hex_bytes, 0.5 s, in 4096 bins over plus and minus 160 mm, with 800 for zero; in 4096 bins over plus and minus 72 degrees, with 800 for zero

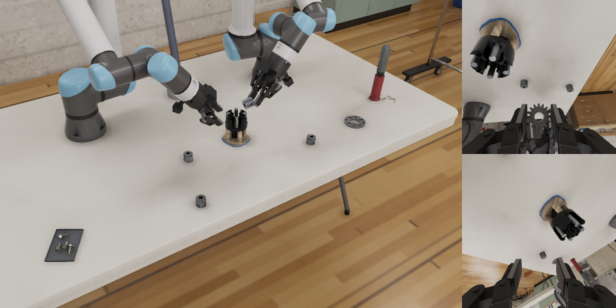R -35 790 1228, 53 77 35, -5 -38 92, 47. L 91 768 1297, -53 78 -34, 48 -5 -88, 32. Camera 985, 1 61 79, 100 -1 0

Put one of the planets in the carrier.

9BE7A583384E8F5B427427A26AB8C9819B58941C2D
